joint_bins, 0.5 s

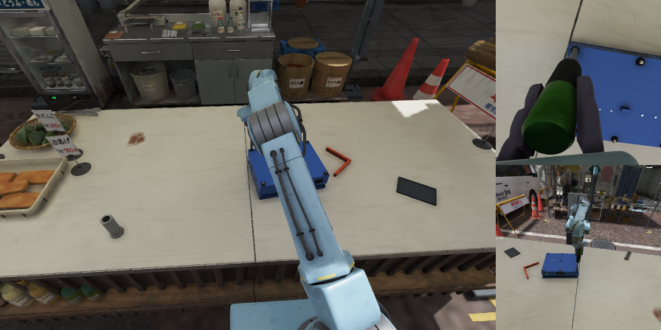R joints -18 61 -29 52 19 64 122, 799 110 257, 32 11 -94, 50 -86 7, 30. Torso joints 578. Base. Camera 20 180 807, 69 -4 -72, -6 -100 0

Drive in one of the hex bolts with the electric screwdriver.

128 128 128 128 128 128 128 0 128 128 128 128
